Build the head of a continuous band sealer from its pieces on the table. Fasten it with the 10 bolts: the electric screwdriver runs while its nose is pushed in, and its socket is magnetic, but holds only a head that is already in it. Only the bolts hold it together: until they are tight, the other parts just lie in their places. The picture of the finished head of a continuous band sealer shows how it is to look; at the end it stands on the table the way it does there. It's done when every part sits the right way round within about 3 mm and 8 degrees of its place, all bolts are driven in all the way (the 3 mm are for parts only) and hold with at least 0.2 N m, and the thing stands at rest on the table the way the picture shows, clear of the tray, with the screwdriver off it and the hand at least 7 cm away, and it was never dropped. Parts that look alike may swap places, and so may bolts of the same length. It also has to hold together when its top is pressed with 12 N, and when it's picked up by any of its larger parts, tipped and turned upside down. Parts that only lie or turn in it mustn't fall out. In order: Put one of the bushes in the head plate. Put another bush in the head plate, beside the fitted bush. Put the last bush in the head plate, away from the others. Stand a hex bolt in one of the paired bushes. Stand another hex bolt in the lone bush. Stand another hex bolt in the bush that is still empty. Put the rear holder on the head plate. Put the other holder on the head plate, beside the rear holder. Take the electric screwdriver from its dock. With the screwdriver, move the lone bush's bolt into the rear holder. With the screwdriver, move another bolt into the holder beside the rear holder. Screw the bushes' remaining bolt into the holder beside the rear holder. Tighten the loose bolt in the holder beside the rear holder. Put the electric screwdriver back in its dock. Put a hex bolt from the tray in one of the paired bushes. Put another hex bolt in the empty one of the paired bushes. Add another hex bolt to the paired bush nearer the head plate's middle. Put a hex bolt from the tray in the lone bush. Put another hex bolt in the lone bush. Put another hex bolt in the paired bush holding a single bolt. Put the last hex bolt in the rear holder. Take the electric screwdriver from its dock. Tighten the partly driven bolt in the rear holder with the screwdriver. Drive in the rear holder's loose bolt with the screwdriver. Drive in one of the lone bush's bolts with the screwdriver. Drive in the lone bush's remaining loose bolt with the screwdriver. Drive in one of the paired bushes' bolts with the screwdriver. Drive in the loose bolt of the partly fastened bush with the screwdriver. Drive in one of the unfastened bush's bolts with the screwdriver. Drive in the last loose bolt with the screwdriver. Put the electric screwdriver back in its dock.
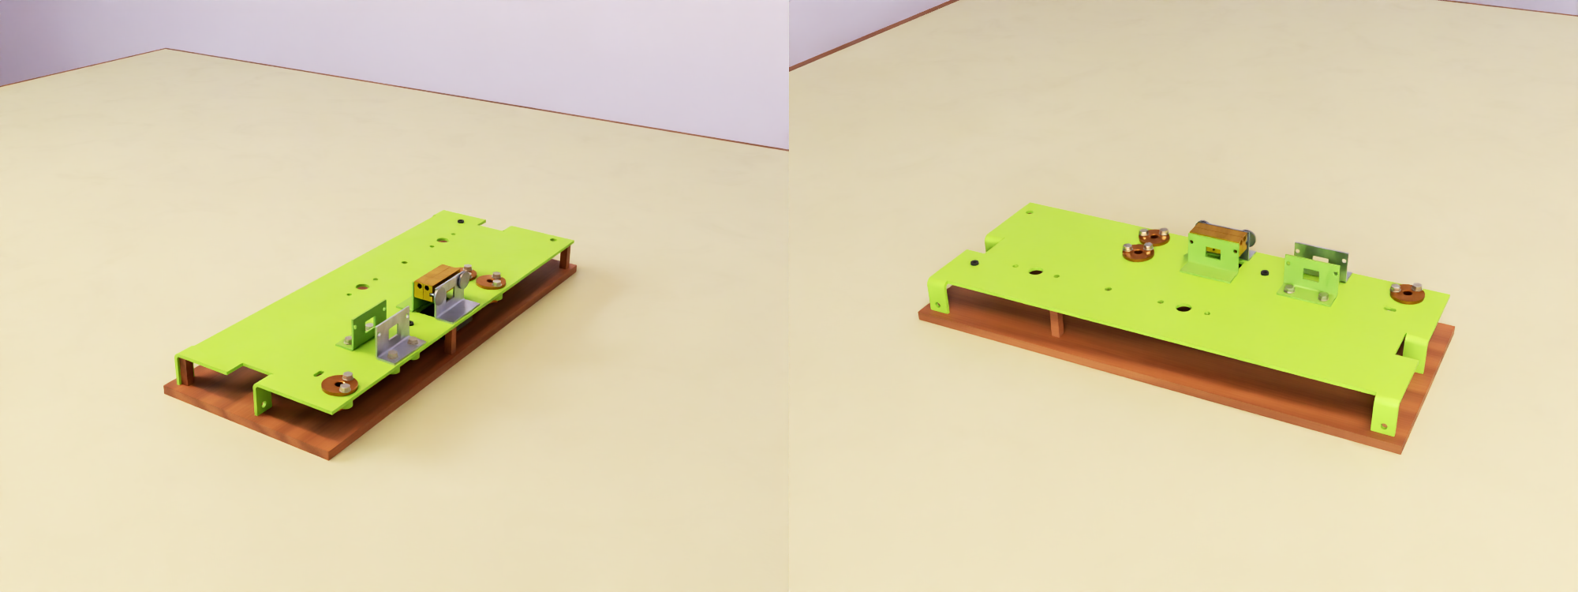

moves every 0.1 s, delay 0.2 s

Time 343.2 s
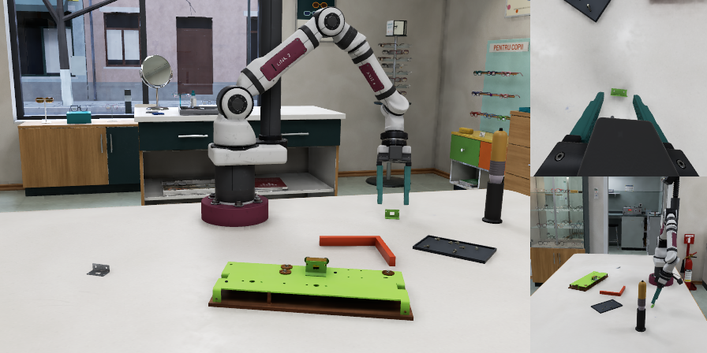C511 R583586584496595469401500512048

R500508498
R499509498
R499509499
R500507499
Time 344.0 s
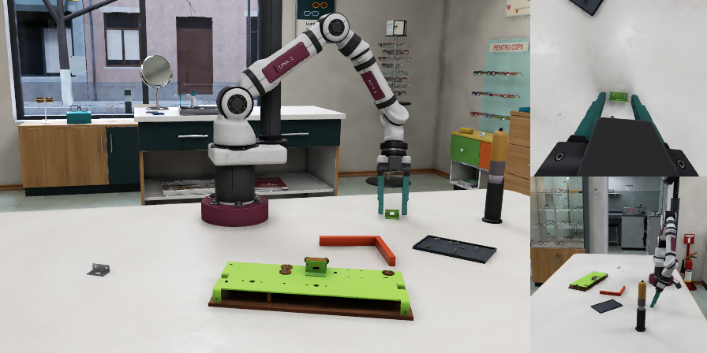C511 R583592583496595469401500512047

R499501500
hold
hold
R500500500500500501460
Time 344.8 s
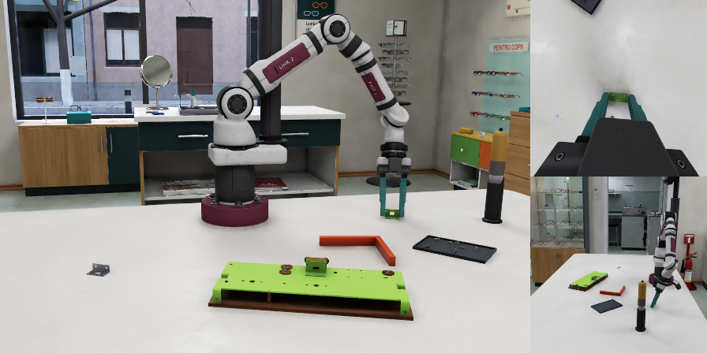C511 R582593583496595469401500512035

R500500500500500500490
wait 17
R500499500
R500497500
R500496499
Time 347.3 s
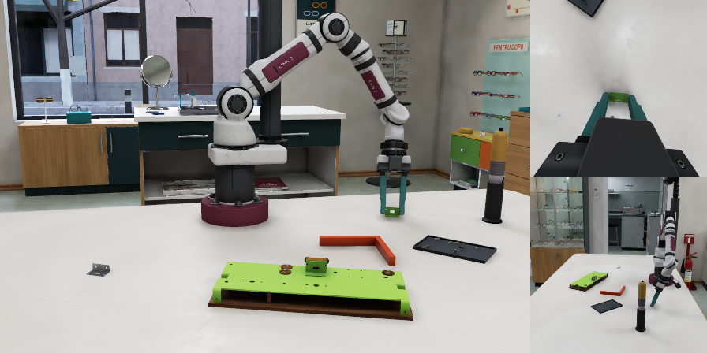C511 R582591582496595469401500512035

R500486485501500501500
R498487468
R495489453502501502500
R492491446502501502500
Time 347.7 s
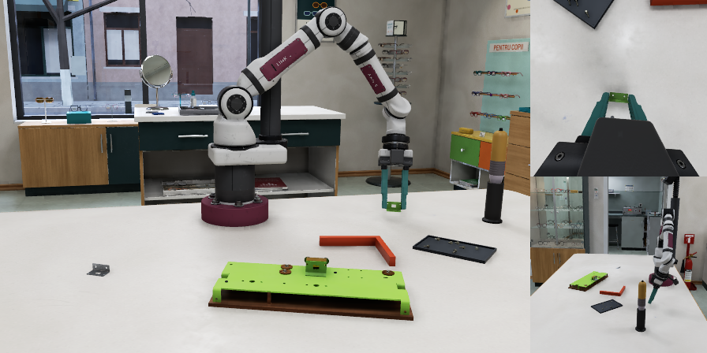C511 R582586576495595470401499512035

R491491445501501502500
R491492446501501501500
R490493448
R488495449500501500500
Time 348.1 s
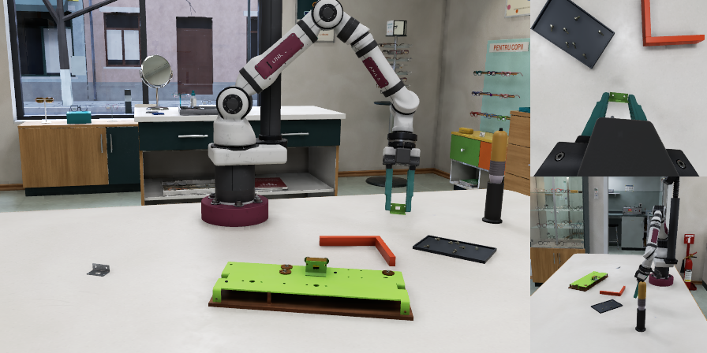C511 R579582553493596475401496513035

R486496450500502500500
R484497449
R482497447500501500500
R482496447499501499500
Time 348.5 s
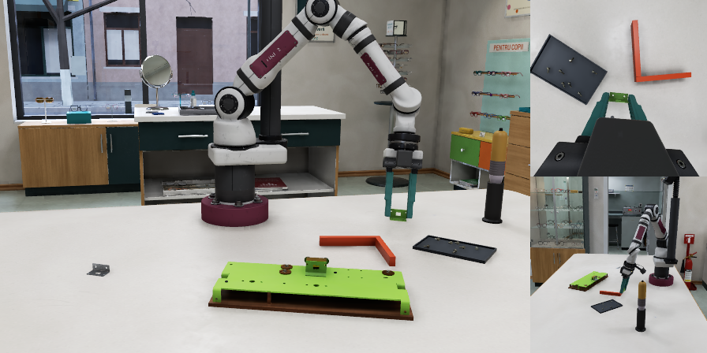C511 R573580532493597476401496515035

R482495448
R482495449
R482495450498501500500
R479497451498501499500
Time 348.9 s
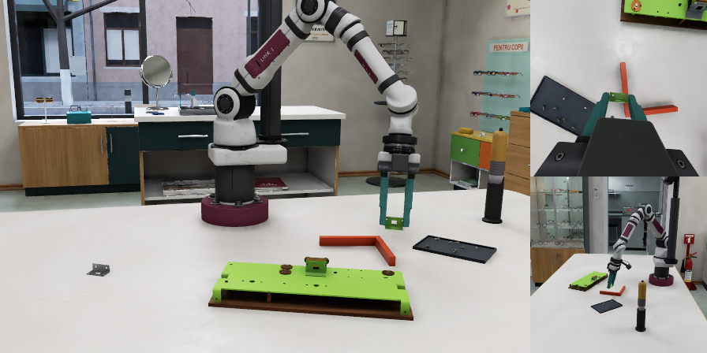C511 R565579511494597477401497516035

R477499453498500499500
R474499454497499499500
R471499454497499500500
R471499454496499500500
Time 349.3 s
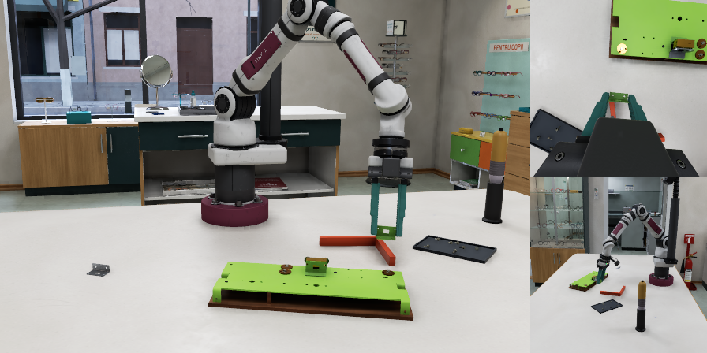C511 R556578492495597475401499516035

R472499456
R476502463497499501500
R481505471497499501500
R486507480
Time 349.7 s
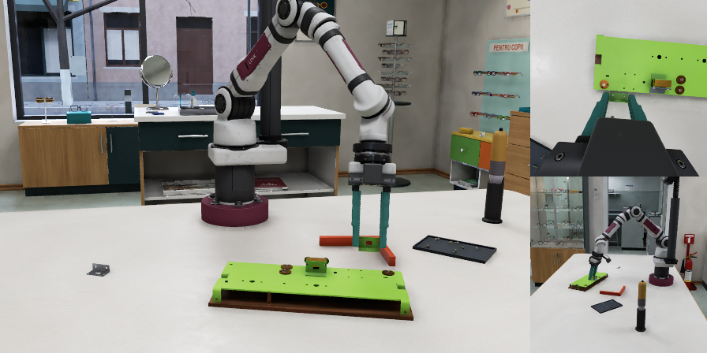C511 R544578474496596472401500515035

R490509486
R494510492499500500500
R497509496
R499507498
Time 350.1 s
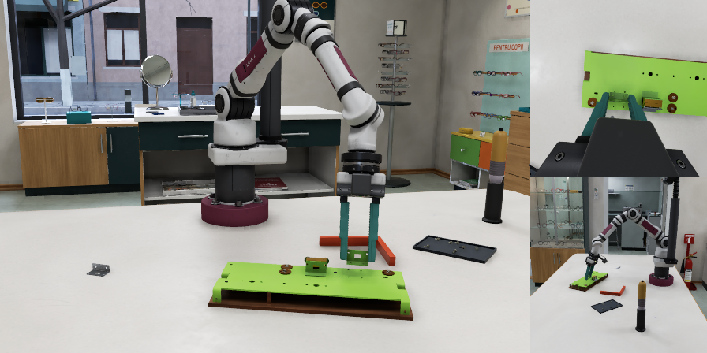C511 R540581468495595470401500514035

R500504499
R500503499
R500503500
R500503499
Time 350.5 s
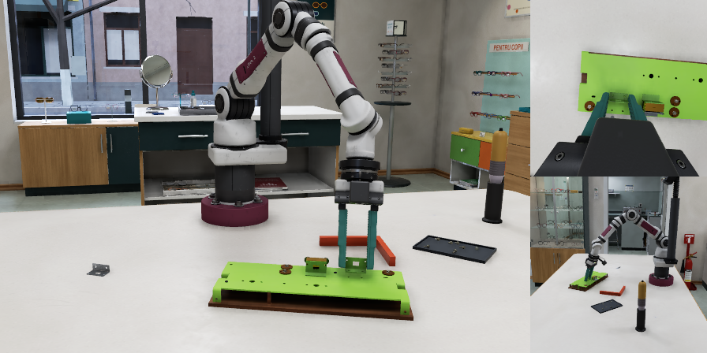C511 R540584467495595470401500514035

R499502500
R499501500
hold
hold
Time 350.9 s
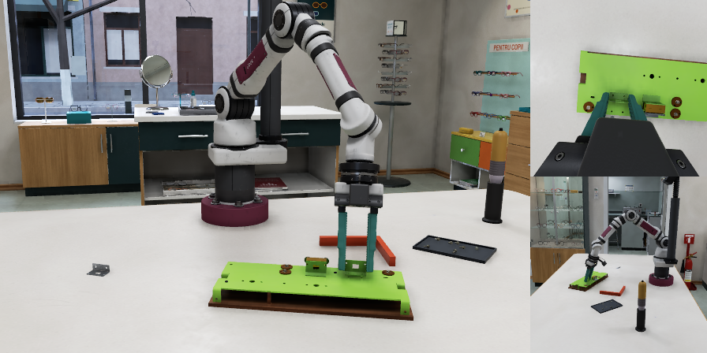C511 R539584467495595470401500514035

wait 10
R500501500
R500502500
R500503501
R500503501
hold
R500501500
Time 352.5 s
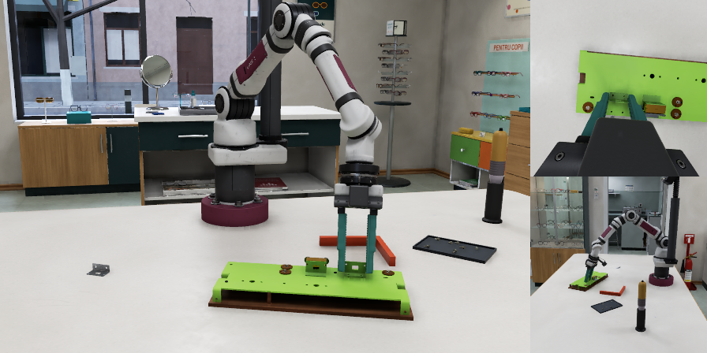C511 R539585467495595470401500514035

R500501500
hold
R499501500
hold
hold
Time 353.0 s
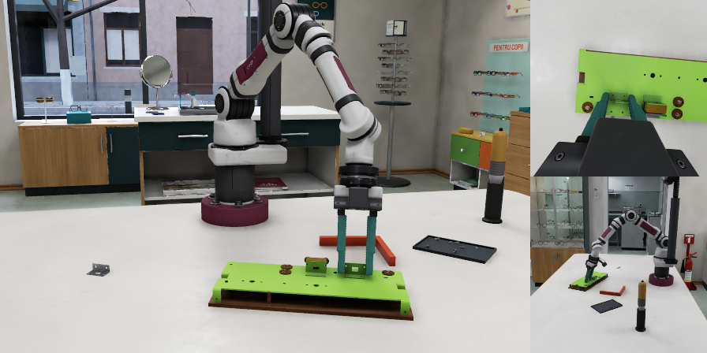C511 R539586467496595470401500514035

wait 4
R500501501501499500515
R500501501501499500505
R500501500
hold
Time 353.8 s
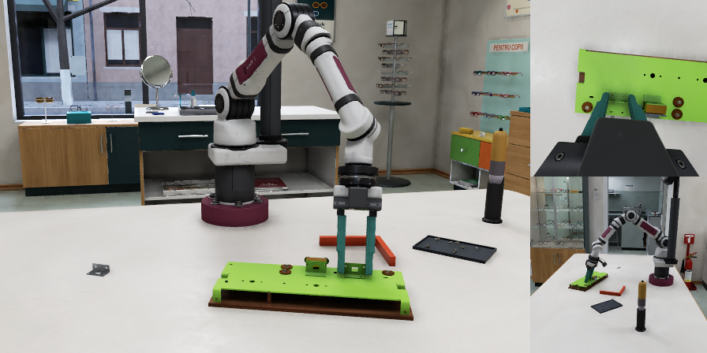C511 R539586468496595470401500514040

hold
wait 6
R500499500
R500497500
R501496500
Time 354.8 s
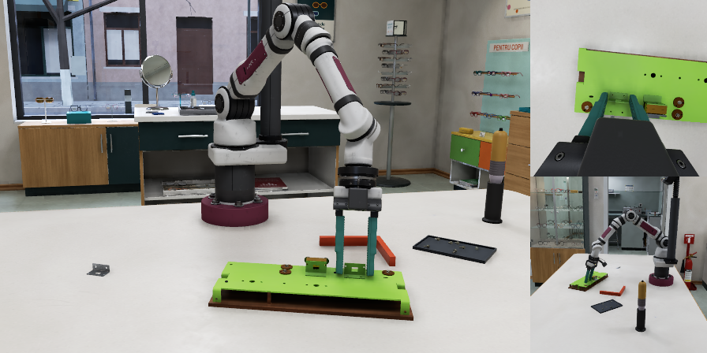C511 R539586468496596471401500513040

R501496501
R501495502
R500494502
R500493502
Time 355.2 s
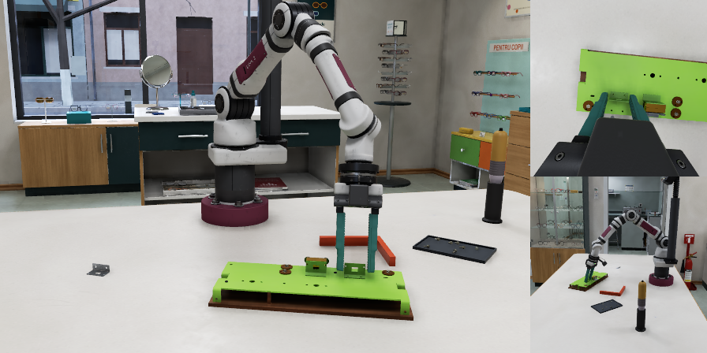C511 R540584468496595471401500513040

R499492501
R499493500
R500494500
R500496500
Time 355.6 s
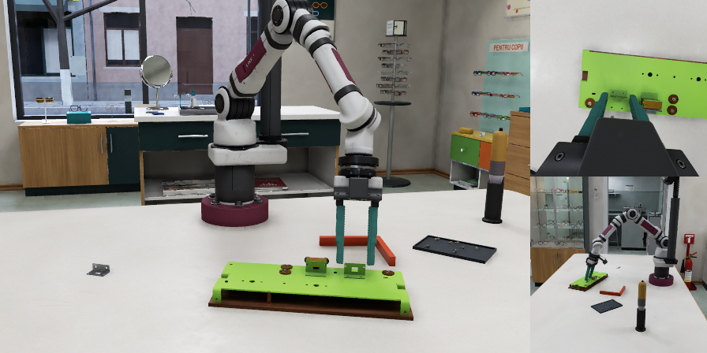C511 R539581468496595471401500513040

R500497501
R500498501
hold
R501499500
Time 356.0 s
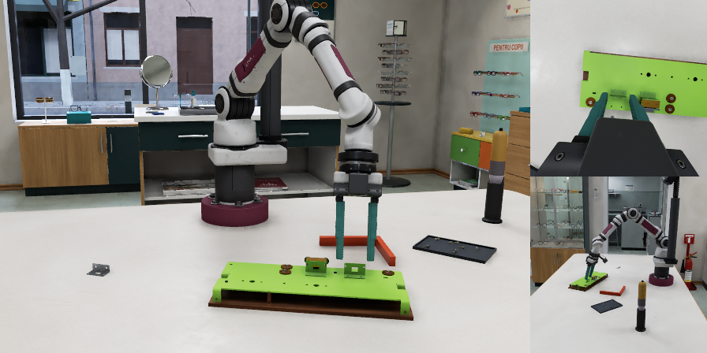C511 R539580469496596471401500513040

R501500500500501500508
R500500500
hold
hold
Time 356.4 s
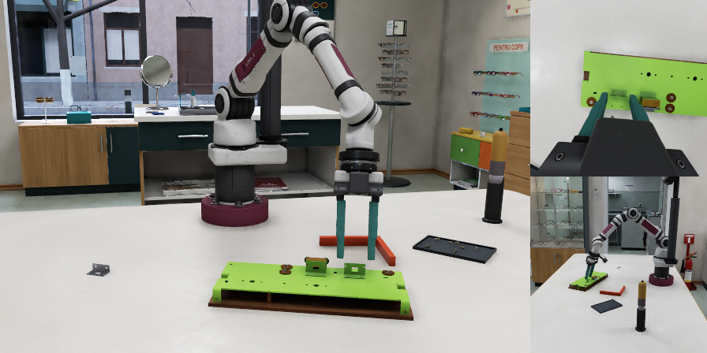C511 R540580469496596471401500514040

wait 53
R499499500500500500486
R496495499500501500500
R492492499501503500500
R488492498502504500500
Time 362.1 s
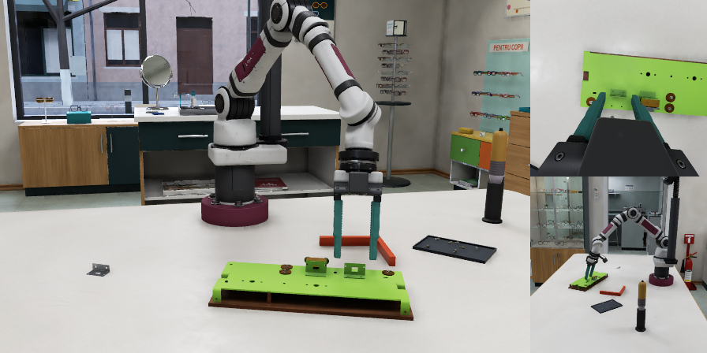C511 R539579469496595471401500515035

R485493498502505500500
R479494499503507500500
R471494500505510500500
R459495500507514500500
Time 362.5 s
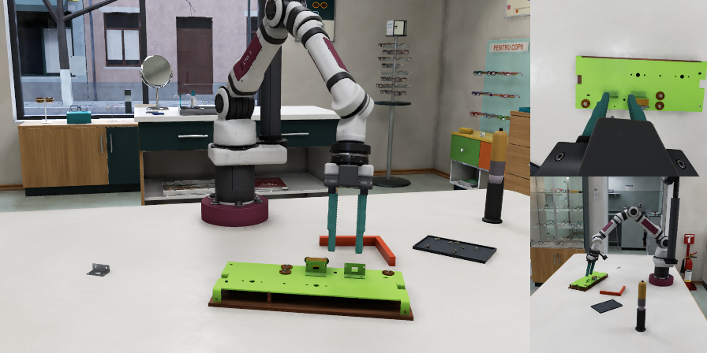C511 R532576468494596474402500522034

R451496500508517499500
R447497501509519498500
R446498503509520497500
R446499504509521497500
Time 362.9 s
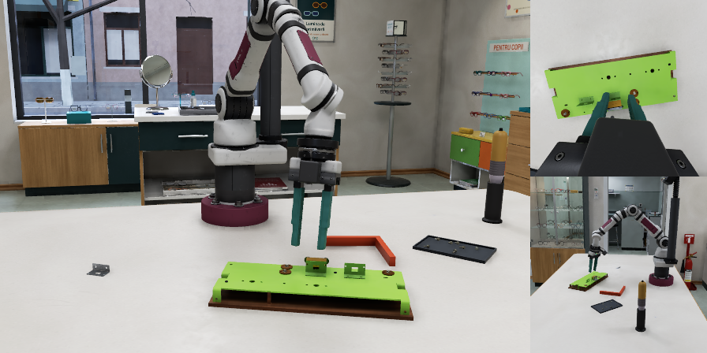C511 R514574468492599486410499543034

R446500504509521496500
R446500506509521495500
R447499508508521494500
R448498509507521494500
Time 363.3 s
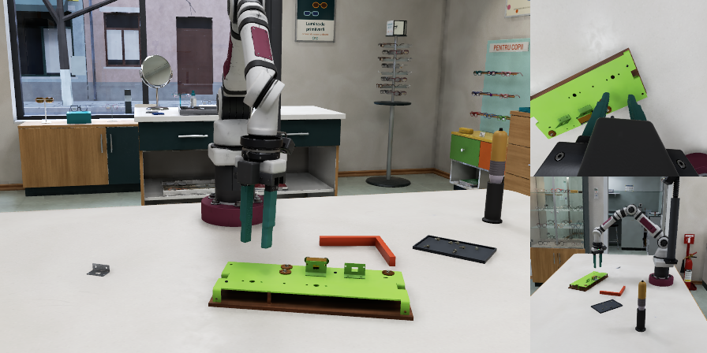C511 R494574470496600499424498565034

R449499510507522493500
R449500511507522491500
R449501512506523490500
R450501513505523490500
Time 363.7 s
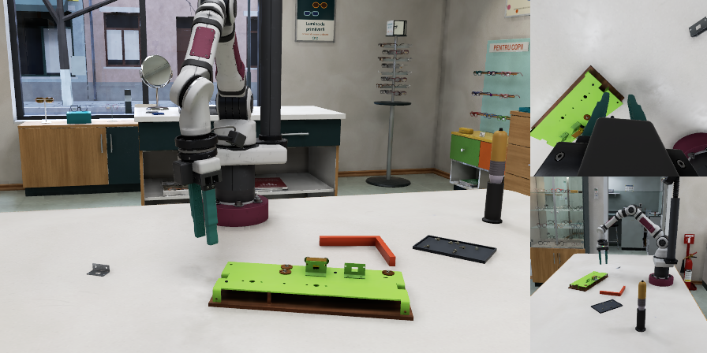C511 R470573474511599509450497587034

R450501513504523489500
R450501514503522489500
R451502516502522488500
R452502518501522488500
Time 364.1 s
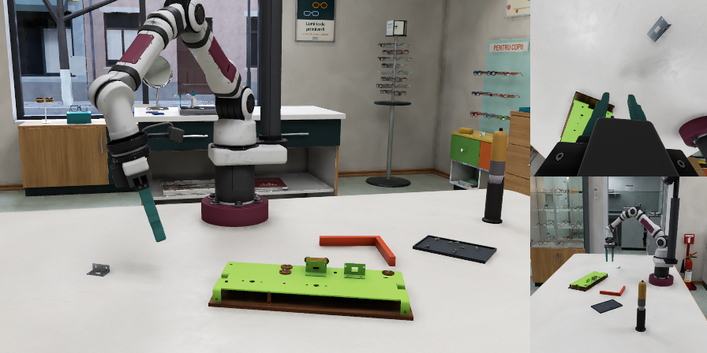C511 R452573479529595509477498597034

R453503519500522487500
R454505518498521487500
R459506515497519489500
R468508511498515492500
